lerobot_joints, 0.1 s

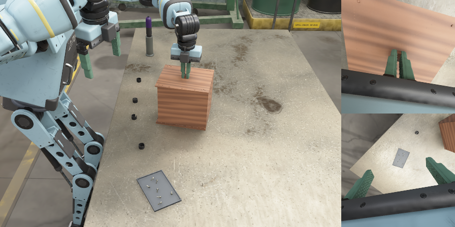R joints 30 105 20 122 -56 104 -114, 294 -398 449, 1 8 -100, 46 89 8, 110. L joints 106 2 -95 69 -90 84 -35, 522 -31 197, 0 0 -100, 98 -20 0, 7. Torso joints 470. Base. Camera 491 -1191 881, -2 80 -60, 100 2 0
{"right_j1.pos": 30.0, "right_j2.pos": 105.1, "right_j3.pos": 19.8, "right_j4.pos": 121.8, "right_j5.pos": -56.0, "right_j6.pos": 104.3, "right_j7.pos": -114.0, "right_grip.pos": 100, "left_j1.pos": 106.2, "left_j2.pos": 2.4, "left_j3.pos": -95.2, "left_j4.pos": 68.9, "left_j5.pos": -89.8, "left_j6.pos": 84.4, "left_j7.pos": -35.0, "left_grip.pos": 6, "t1.pos": 469.7, "forward.pos": 0.0, "left.pos": 0.0, "turn_left.pos": 0.0}

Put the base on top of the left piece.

{"right_j1.pos": 34.6, "right_j2.pos": 102.2, "right_j3.pos": 13.8, "right_j4.pos": 122.0, "right_j5.pos": -57.1, "right_j6.pos": 104.0, "right_j7.pos": -103.8, "right_grip.pos": 100, "left_j1.pos": 105.7, "left_j2.pos": 2.1, "left_j3.pos": -95.5, "left_j4.pos": 68.4, "left_j5.pos": -89.9, "left_j6.pos": 84.4, "left_j7.pos": -35.2, "left_grip.pos": 0, "t1.pos": 471.5, "forward.pos": 0.0, "left.pos": 0.2, "turn_left.pos": 0.0}
